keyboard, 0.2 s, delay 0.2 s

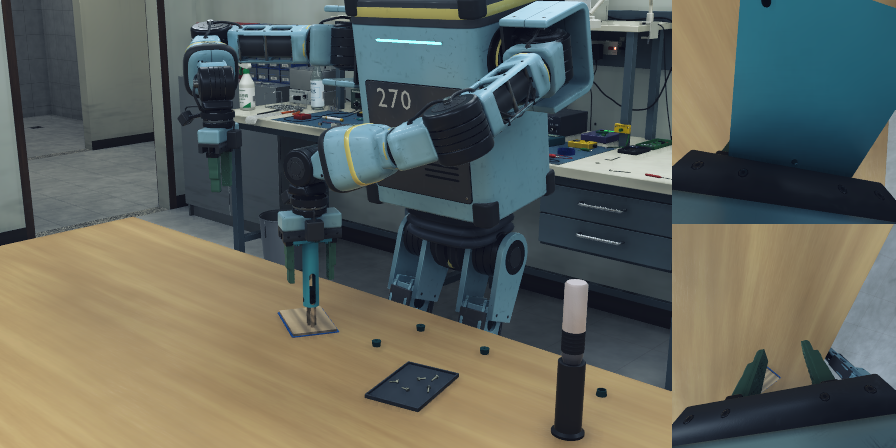R -245 418 1839, 1 100 0, 27 0 96, 48. L -55 541 1601, 0 100 0, 96 0 27, 65. Base. Camera 650, 0 27 96, 100 1 0

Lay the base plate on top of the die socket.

L> e5 x10
